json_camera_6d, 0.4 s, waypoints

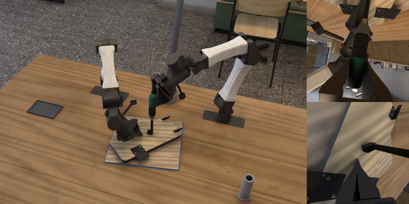R -56 141 1555, 59 70 41, 77 -33 -54, 0. L 0 8 1455, -80 60 9, 36 60 -71, 30. Camera 1150, 1 -77 -64
{"right": {"position": [-0.056, 0.141, 1.555], "rotation": [0.240, -0.634, 0.735, 0.773, -0.333, -0.540], "gripper": 0.000}, "left": {"position": [0.000, 0.008, 1.455], "rotation": [0.480, 0.533, 0.697, 0.365, 0.601, -0.711], "gripper": 0.030}}

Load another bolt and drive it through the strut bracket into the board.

{"right": {"position": [-0.056, 0.141, 1.555], "rotation": [0.240, -0.634, 0.735, 0.774, -0.333, -0.539], "gripper": 0.000}, "left": {"position": [0.002, 0.003, 1.452], "rotation": [0.468, 0.541, 0.699, 0.365, 0.602, -0.710], "gripper": 0.020}}
